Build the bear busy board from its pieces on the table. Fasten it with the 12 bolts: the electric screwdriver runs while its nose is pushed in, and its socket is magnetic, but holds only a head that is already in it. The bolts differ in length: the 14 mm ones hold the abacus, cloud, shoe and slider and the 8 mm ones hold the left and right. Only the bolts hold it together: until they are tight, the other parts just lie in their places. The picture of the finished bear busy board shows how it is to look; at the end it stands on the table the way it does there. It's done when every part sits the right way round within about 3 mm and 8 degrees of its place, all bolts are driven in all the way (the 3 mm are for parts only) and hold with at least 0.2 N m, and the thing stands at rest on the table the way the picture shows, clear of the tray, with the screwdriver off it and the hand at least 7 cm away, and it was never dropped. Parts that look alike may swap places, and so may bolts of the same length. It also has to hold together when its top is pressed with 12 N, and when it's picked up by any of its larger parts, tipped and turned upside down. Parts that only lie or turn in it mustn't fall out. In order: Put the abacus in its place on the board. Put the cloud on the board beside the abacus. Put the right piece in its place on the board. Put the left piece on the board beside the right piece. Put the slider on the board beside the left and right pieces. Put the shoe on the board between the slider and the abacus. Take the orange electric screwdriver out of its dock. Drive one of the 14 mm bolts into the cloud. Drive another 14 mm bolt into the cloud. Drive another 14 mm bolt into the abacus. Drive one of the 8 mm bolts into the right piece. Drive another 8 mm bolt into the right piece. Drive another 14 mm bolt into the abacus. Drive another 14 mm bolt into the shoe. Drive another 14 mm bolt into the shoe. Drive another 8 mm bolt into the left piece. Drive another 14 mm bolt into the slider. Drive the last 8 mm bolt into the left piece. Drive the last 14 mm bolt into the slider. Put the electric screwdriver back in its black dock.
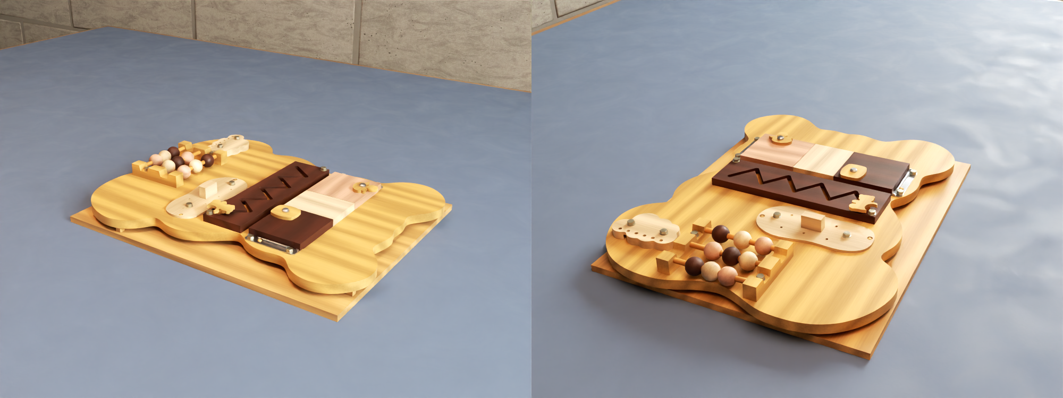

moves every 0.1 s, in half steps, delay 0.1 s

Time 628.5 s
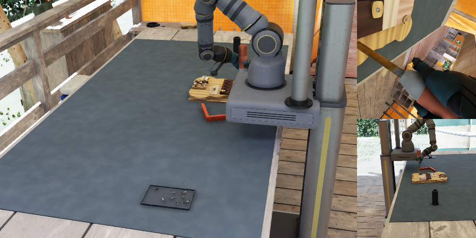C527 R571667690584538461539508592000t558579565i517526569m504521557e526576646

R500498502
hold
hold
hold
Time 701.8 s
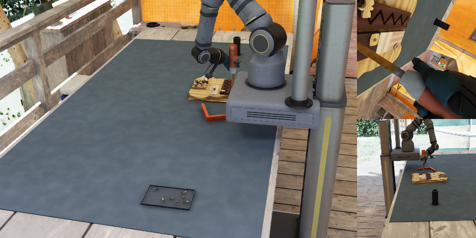C527 R562667695591539485514507599000t558579565i517526569m504521557e537571658

hold
hold
hold
hold
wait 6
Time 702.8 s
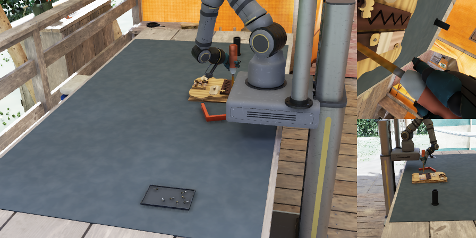C527 R562667695591539485514507599000t558579565i517526569m504521557e538571658

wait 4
R498500500
R496504499
R494508499502502502500
R496510499
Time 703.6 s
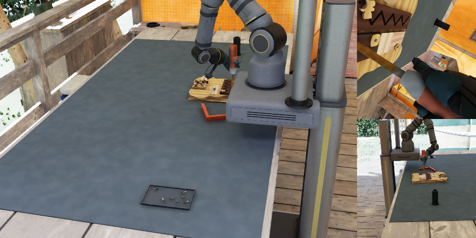C527 R562667695591539485514507599000t558579565i517526569m504521557e537571658

R498512500
R500512500
R500512502
R500510502
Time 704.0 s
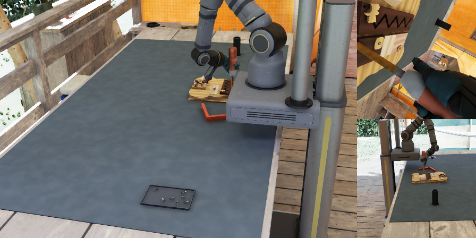C527 R562670695590540484514506599000t558579565i517526569m504521557e536573659

R500512502
R500498500
hold
hold
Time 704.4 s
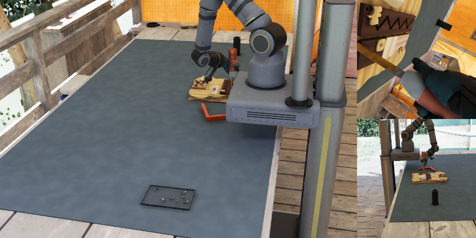C527 R562671695590540484514506599000t558579565i517526569m504521556e535574660

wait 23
R498500502
R498504500
R500504500
R500504500
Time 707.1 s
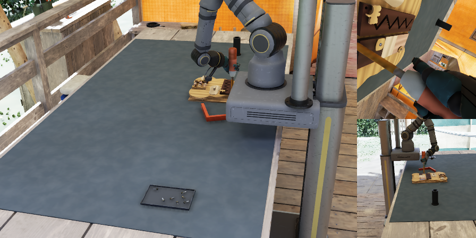C527 R562671695590540484514506599000t558579565i517526569m504521556e535574660

hold
R500500500
hold
R500500500
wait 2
R500502502
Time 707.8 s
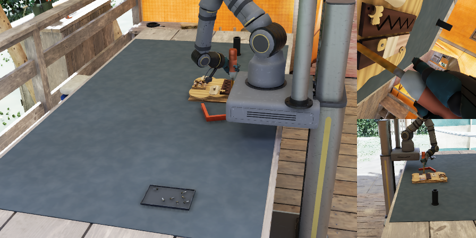C527 R562671695590540484514506599000t558579565i517526569m504521556e535574660

hold
hold
hold
hold
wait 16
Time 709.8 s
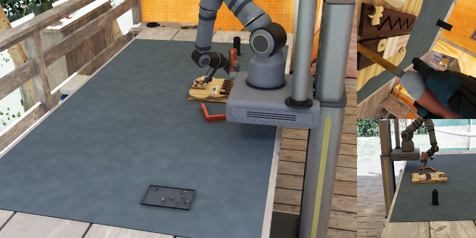C527 R562672695590540484514506599000t558579565i517526569m504521556e535574660

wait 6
R498504500
R498506500
hold
hold
R500502502
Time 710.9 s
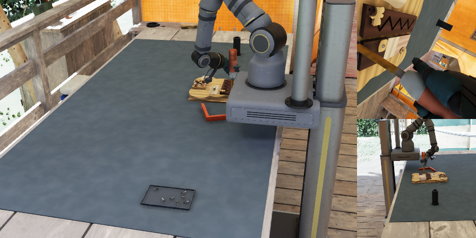C527 R562672695590540484514506599000t558579565i517526569m504521556e535575660

hold
hold
hold
R500504500
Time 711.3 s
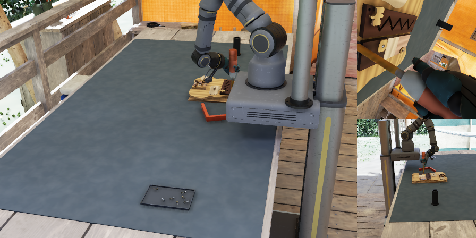C527 R562672695590540484514506599000t558579565i517526569m504521556e535575660

hold
R498504502
hold
hold
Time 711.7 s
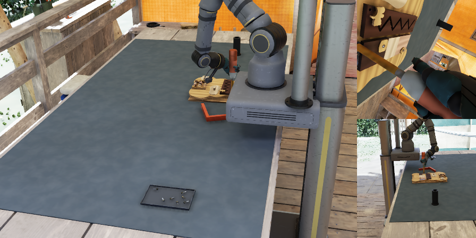C527 R562672695590541484514506599000t558579565i517526569m504521556e535575660

hold
hold
R500504500
hold
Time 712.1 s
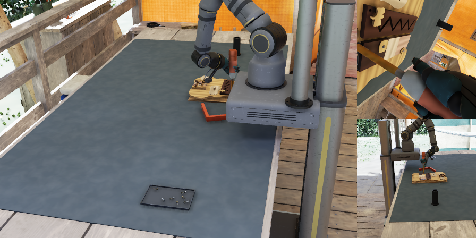C527 R562672695590540484514506599000t558579565i517526569m504521556e535575660

hold
hold
hold
hold
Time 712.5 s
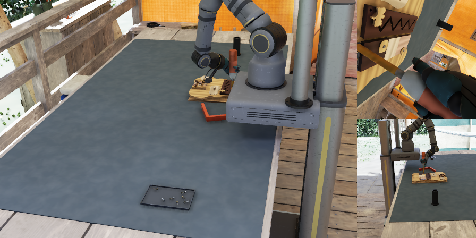C527 R562673695590540484514506599000t558579565i517526569m504521556e535575660

hold
hold
R498504502
hold
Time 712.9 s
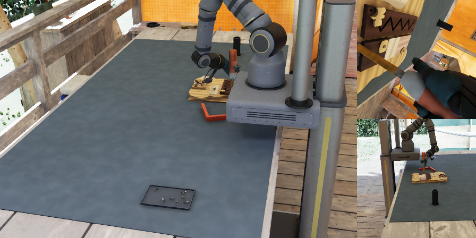C527 R562673695590540484514506599000t558579565i517526569m504521556e534575660

hold
hold
hold
R500504500
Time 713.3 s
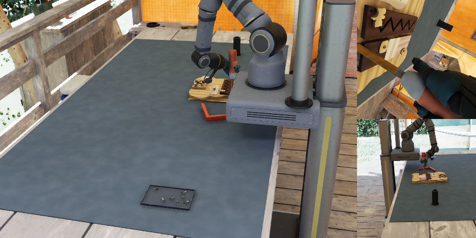C527 R562673695590540484514506599000t558579565i517526569m504521556e534575660

hold
hold
hold
hold
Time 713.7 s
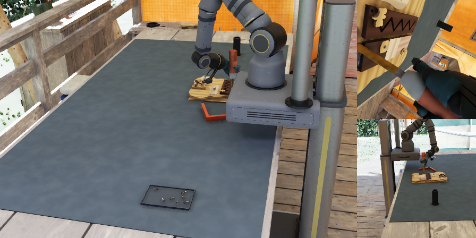C527 R562673695590540485514506599000t558579566i517527569m504521557e534575660

R498504502
hold
hold
R500504500
hold
hold
hold
R498504502
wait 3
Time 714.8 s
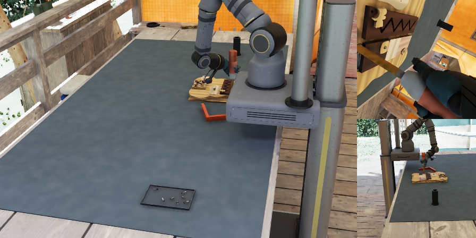C527 R562673695590541484514506599000t558579566i517526569m504521556e534576660

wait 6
R498500502500496498500
R500496502
R500494502500494498500
R500492502
R500492502
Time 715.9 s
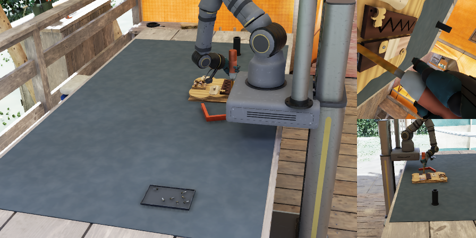C527 R562672695591540487512506599000t558579566i517526569m504521556e534575660

R500490500500500500500
R500486500
R500486500
R500488500
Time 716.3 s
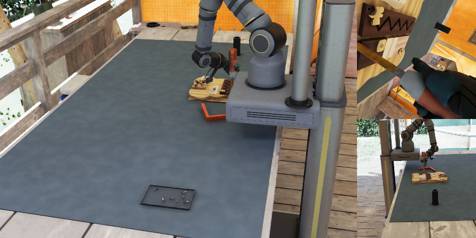C527 R562671695591540487511506599000t558579565i517526569m504521557e535574659

hold
R498494500
hold
hold
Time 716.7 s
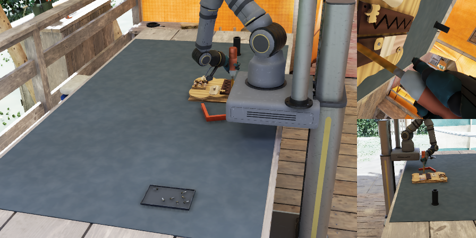C527 R562670695591540487511506599000t558579565i517526569m504521557e536573658

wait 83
R498494500
R491476492496496499500
R482458480495490497500
R466454460491480494500
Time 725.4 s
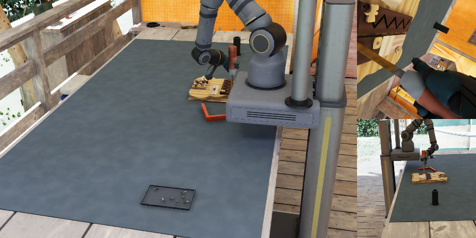C527 R561667694591539488510507599000t558579565i517526569m504521557e536572658

R449462440488472491500
R436472427484466490500
R431478420482464490500
R432484416481462492500
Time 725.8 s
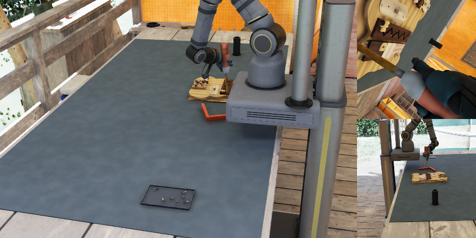C527 R552661684594534502492515599000t558579565i517526569m504521557e539566649

R435486412483462494500
R436490409484460497500e500490463
R437492405486460497500
R437494403488458499500
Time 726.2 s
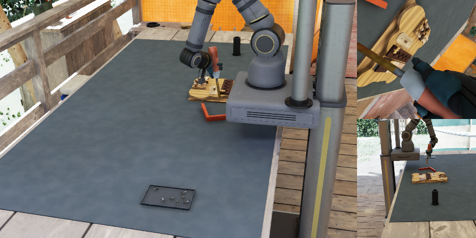C527 R540658669592531522469526592000t558579565i517526569m504521557e539563641

R438496397489458502500
R443496394491458504500
R446498390493456505500
R448498389495456505500
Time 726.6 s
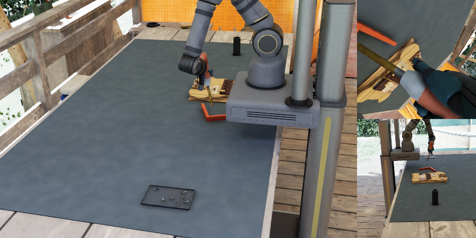C527 R529658651583534544446530578000t558579565i517526569m504521556e537563634

R453500388497456505500
R454502388498456508500
R456504388500456508500
R459504387500454508500e476530450
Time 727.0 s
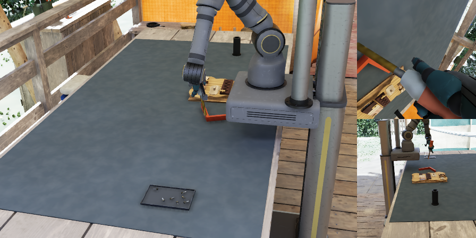C527 R520658631566537565425529559000t558579565i517526569m504521556e534565625

R463504386500454508500
R465504384500454508500
R468504383500456508500
R470506381500456508500
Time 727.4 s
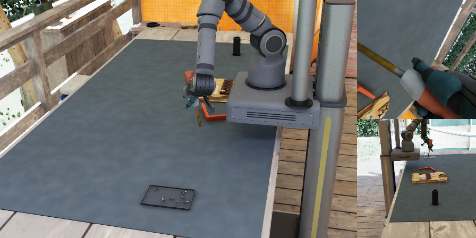C527 R512659611543538582410525536000t558579565i517526569m504521556e530571615

R472508382500454508500
R475510380500454508500
R475512378500454508500e501544437
R475512378498454508500
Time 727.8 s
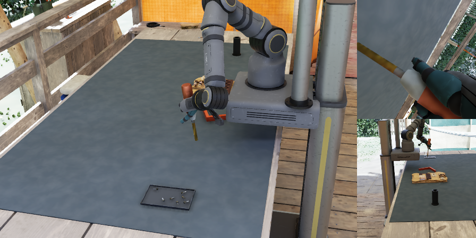C527 R506660589517538591403520510000t558579565i517526569m504521556e529578602

R475512378498454508500
R475514378496454509500
R477516377496454509500
R479516377496454507500
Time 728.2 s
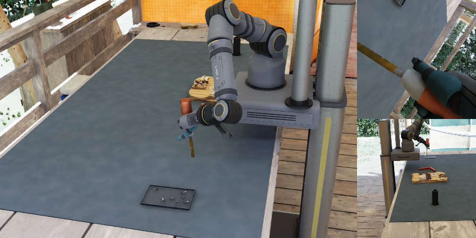C527 R501663567489539592403516482000t558579565i517526569m504521556e531586591

R481518377496454507500e523546452
R481520377494454507500
R482522382494456509500
R483524396494460507500
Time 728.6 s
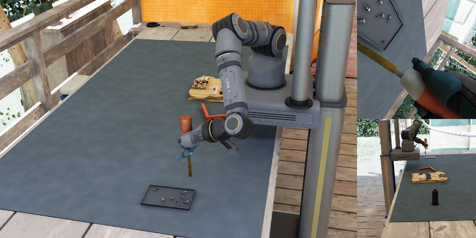C527 R497666544463539584411511456000t558579565i517526569m504521556e536594581

R487526415494468507500
R491518447495478503500
hold
hold
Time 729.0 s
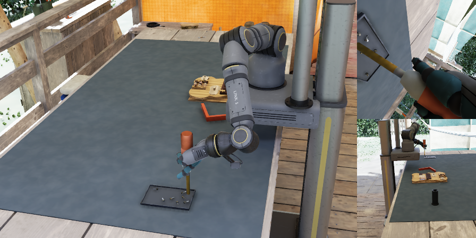C527 R495671530448539576419507441000t558579565i517526569m504521556e540602575

hold
hold
hold
R500498502
R500498502498500500500
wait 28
R492502519
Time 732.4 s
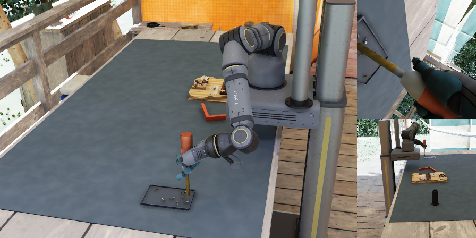C527 R494671529447539575420507440000t558579565i517526569m504521556e540602575

R479508541498500498500
R473510551
R476512546e475488523
R485512532
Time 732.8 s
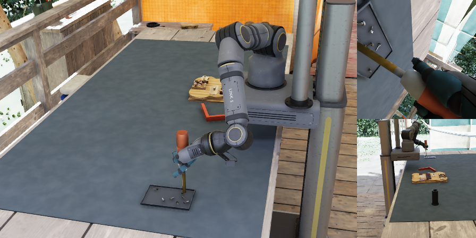C527 R491673536447540575420507440000t558579565i517526569m504521556e537600577

R492514517
R497510505
R500508502
hold
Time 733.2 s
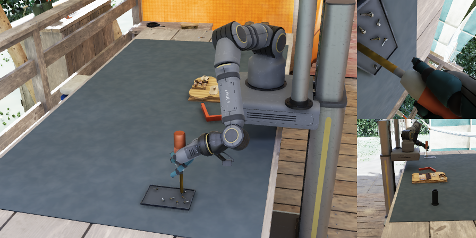C527 R489675538447540575420507440000t558579565i517526569m504521556e535600579

R502502502
R505502503
R511502504
R518500504
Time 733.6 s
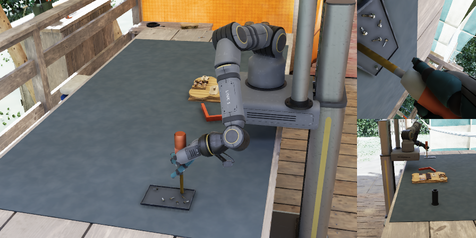C527 R490676539447540575420507440000t558579565i517526569m504521556e535600579

R522500505
R523500505
R523500507
R517500506
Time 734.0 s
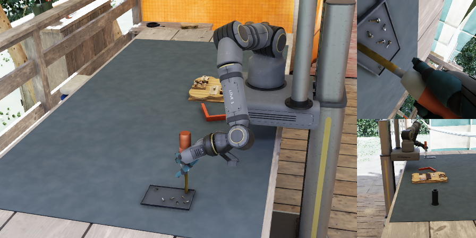C527 R494676539447540575420507440000t558579565i517526569m504521556e536600579

R513500505
R509500506
R507500506
R505498505
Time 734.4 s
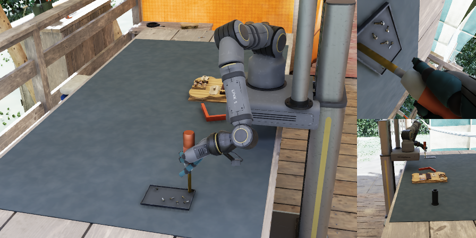C527 R496676540447541575420507440000t558579565i517526569m504521556e537599579

R503496505
hold
R500496502
R500496502
hold
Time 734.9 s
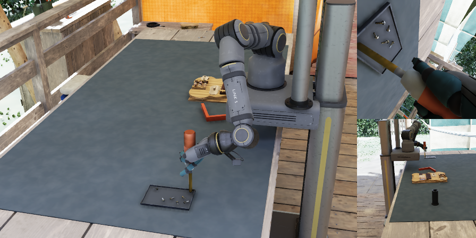C527 R496675540447540575420507440000t558579565i517526569m504521556e537598579

hold
hold
hold
hold
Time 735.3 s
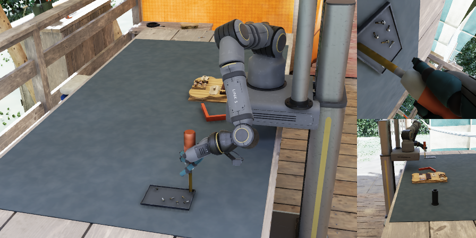C527 R496675540447540575420507440000t558579565i517526569m504521556e537598579

hold
hold
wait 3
R498494502
R496488499
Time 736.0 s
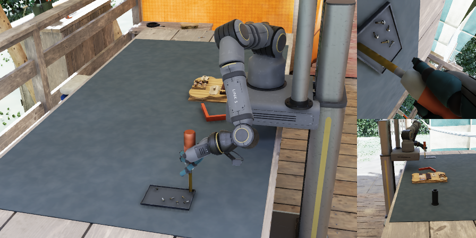C527 R496675540447540575420507440000t558579565i517526569m504521556e537598579

R494480499
R496476499
R498480500
hold
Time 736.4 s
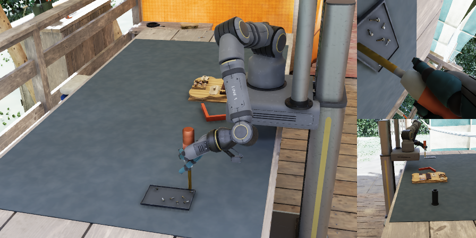C527 R496672540447540575420507440000t558579565i517526569m504521556e537597579

hold
hold
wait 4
B500503500
B500514500
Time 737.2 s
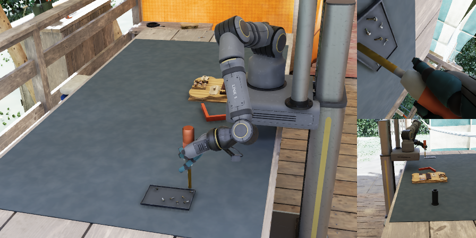C527 R496672540447540575420507440000t558579565i517526569m504521556e537596579

R498498500 B500530500
B500543500
B500551501
B500551501
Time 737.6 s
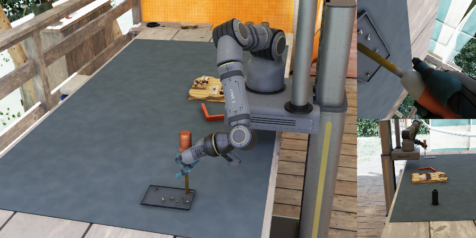C527 R493672529447540575420507440000t558579565i517526569m504521556e534596568

B500545500
B500533500
B500517500
hold
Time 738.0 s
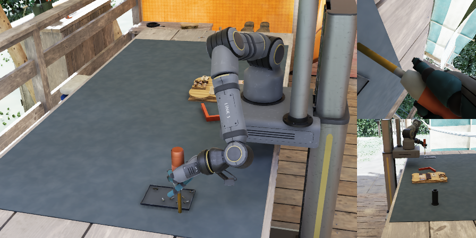C527 R488672509447540575420507440000t558579565i517526569m504521556e529596550

hold
hold
hold
hold
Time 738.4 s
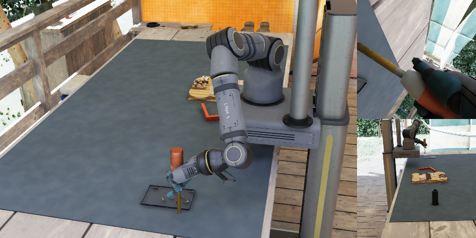C527 R488671509447540575420507440000t558579565i517526569m504521556e529596549

hold
hold
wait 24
R500480508500498498500
R504444519501496494500
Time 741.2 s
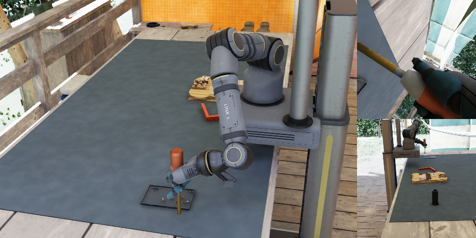C527 R488672509447540575420507440000t558579565i517526569m504521556e529596549

R506410528502492490500
R507392532503490488500
R507388532504490489500
R505388532504490489500
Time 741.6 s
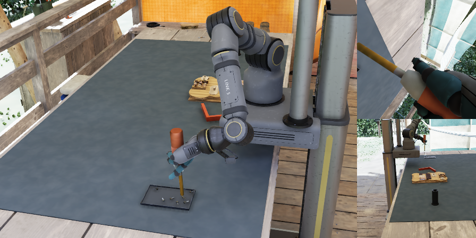C527 R489656514445542573424513436000t558579565i517526569m504521556e530584556

R505388534503488486500
R504392538503484484500e535420585
R504396540503480484500
R503402542504474482500
